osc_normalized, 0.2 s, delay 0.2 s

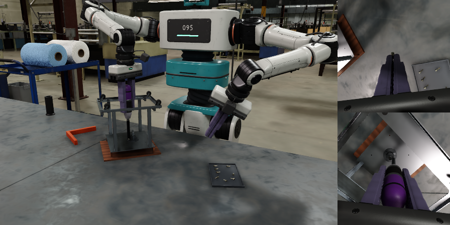R 444 -99 163, 0 0 -100, 99 -10 0, 33. L 393 216 108, -11 -50 -86, -33 84 -44, 2. Base. Camera 1268 562 459, -83 -48 -29, -50 86 0

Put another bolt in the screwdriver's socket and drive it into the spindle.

[-0.004, -0.003, -0.003, 0.000, 0.000, 0.000, 0.64, -0.086, -0.202, 0.155, -0.248, 0.409, 0.272, 1.00, 0.000, 0.000, 0.000]
